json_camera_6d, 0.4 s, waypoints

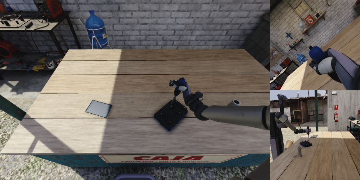R 191 -40 608, -87 -39 31, 50 -62 61, 0, tips 12 40 101, 17 38 103, 4 39 102, -9 38 99. Base. Head 0 50. Camera 662, 0 -64 -77
{"arm": {"position": [0.191, -0.040, 0.608], "rotation": [0.051, -0.681, -0.731, 0.497, -0.617, 0.610], "gripper": 0.000, "thumb": [0.012, 0.040, 0.101], "index": [0.017, 0.038, 0.103], "middle": [0.004, 0.039, 0.102], "ring": [-0.009, 0.038, 0.099]}, "base": [0.000, 0.000, 0.000], "head": [-0.001, 0.871]}

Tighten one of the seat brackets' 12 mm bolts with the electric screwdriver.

{"arm": {"position": [0.190, -0.037, 0.606], "rotation": [0.048, -0.662, -0.748, 0.497, -0.634, 0.593], "gripper": 0.000, "thumb": [0.024, 0.063, 0.087], "index": [0.015, 0.014, 0.087], "middle": [0.004, 0.034, 0.099], "ring": [-0.009, 0.037, 0.098]}, "base": [0.000, 0.000, 0.000], "head": [0.000, 0.871]}
